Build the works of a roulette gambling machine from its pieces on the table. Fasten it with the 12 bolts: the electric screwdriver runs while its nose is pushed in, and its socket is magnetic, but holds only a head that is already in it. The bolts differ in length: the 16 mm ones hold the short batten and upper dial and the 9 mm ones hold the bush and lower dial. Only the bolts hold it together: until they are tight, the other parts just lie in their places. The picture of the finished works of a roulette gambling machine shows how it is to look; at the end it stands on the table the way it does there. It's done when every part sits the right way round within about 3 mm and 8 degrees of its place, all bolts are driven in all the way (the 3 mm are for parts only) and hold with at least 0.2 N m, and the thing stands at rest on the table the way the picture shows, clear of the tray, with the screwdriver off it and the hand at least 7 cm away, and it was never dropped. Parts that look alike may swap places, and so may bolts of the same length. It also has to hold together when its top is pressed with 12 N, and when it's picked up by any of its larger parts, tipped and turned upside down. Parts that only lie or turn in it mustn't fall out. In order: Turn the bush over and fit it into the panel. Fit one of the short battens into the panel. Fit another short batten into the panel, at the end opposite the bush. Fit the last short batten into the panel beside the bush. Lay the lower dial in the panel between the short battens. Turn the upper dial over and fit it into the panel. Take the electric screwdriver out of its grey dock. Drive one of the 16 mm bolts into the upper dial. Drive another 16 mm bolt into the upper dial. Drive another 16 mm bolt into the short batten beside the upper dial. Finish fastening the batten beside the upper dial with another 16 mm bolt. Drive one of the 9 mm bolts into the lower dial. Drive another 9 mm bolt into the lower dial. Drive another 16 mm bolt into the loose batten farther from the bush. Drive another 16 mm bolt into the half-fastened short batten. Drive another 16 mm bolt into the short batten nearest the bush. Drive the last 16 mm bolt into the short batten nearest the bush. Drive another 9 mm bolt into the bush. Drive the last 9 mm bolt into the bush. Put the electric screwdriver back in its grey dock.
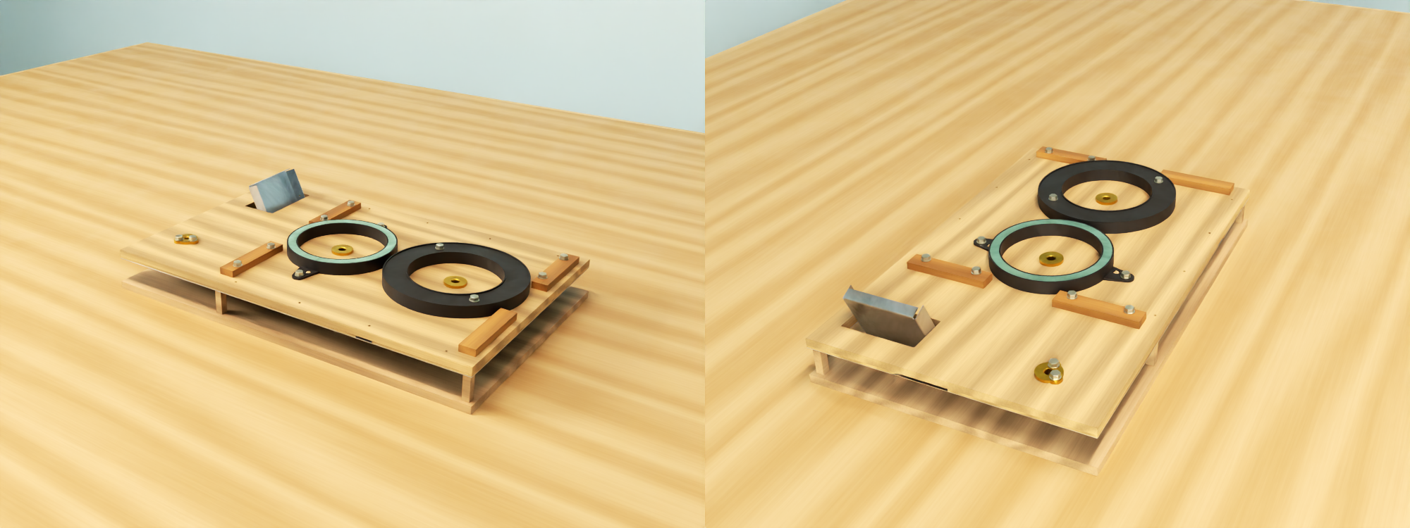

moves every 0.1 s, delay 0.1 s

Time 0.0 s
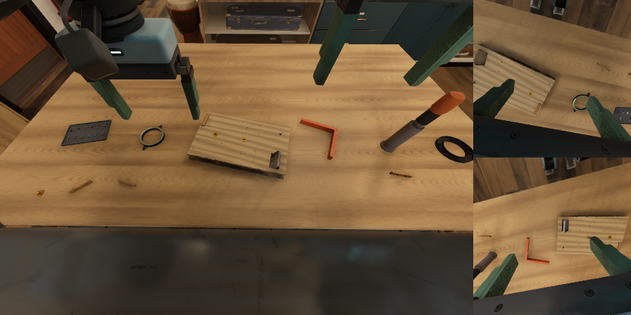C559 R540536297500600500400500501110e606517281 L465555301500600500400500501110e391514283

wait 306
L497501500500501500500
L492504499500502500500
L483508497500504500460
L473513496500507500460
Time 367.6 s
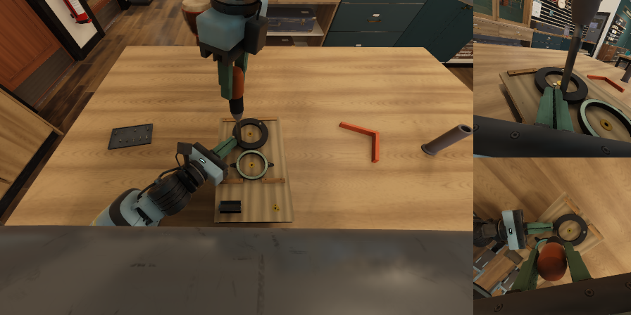C559 R498556321496600503552500586037e572511295 L498598321565509576576500435002e397611243

hold
hold
hold
hold
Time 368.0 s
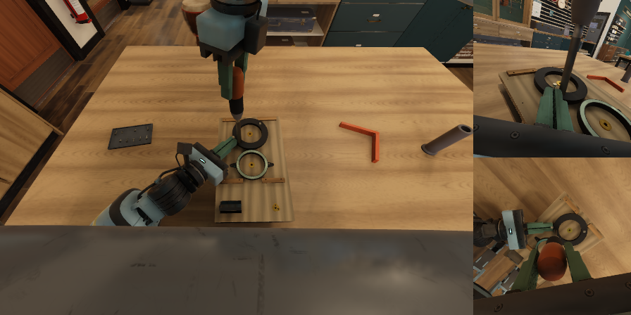C559 R498556321496600503552500586038e572511295 L498598321565509576576500435002e397611242

hold
hold
hold
hold
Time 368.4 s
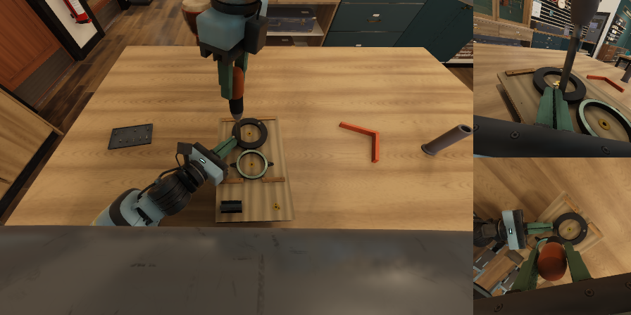C559 R498556321496600503552500586038e572511295 L498598321565509576576500435002e397611242

hold
hold
hold
hold
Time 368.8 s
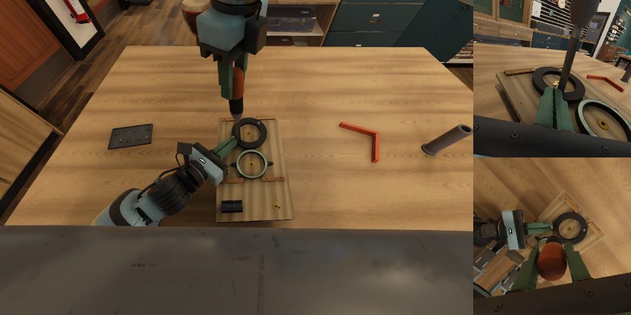C559 R498556321496600503552500586037e572511295 L498598321565509576576500435002e397611243

hold
hold
hold
hold
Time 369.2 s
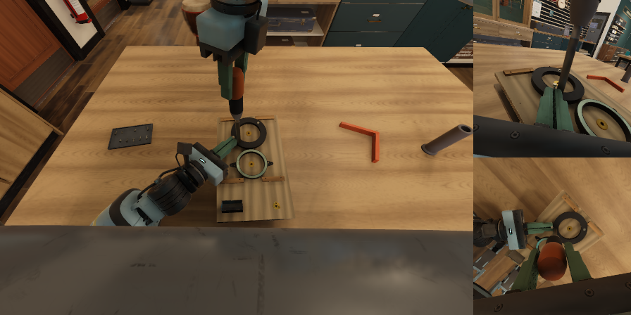C559 R498556321496600503552499586038e572511295 L498598321565509576576500435002e397611242

hold
hold
hold
hold
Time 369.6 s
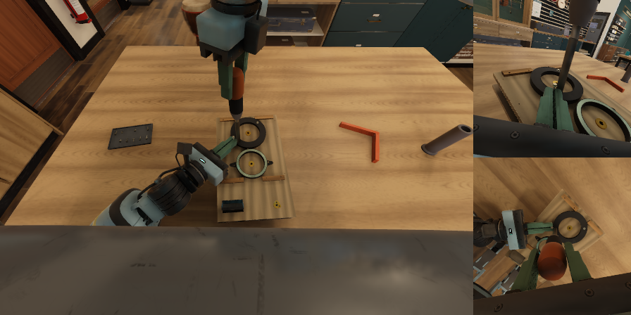C559 R498556321496600503552500586038e572511295 L498598321565509576576500435002e397611242

hold
hold
hold
hold
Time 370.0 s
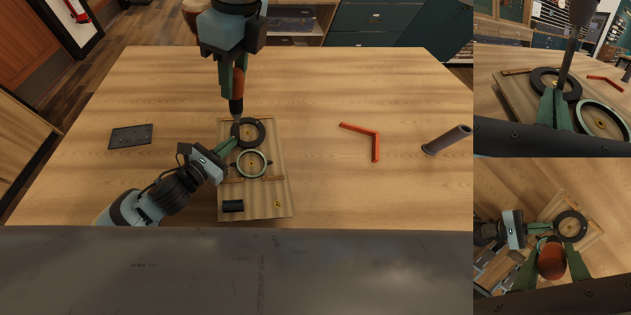C559 R498556321496600503552500586038e572511295 L498598321565509576576500435002e397611242

hold
hold
hold
hold
